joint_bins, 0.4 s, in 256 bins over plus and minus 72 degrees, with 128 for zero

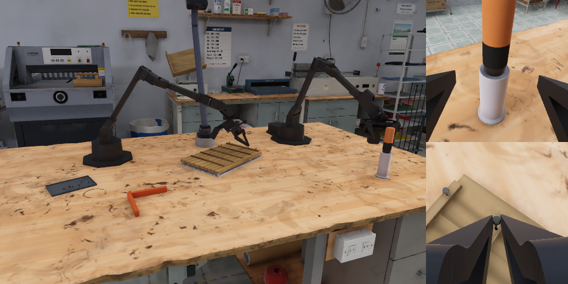R joints 74 33 79 -13 33 14, 255 107 829, 28 52 -81, 92 -38 8, 6. L joints -31 19 110 88 60 57, 548 558 897, 77 -54 -34, -58 -82 1, 63. Camera 1417 -471 1230, -90 33 -29, 34 94 1

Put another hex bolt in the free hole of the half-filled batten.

126 129 130 138 124 117 0 128 128 128 128 128 128 243
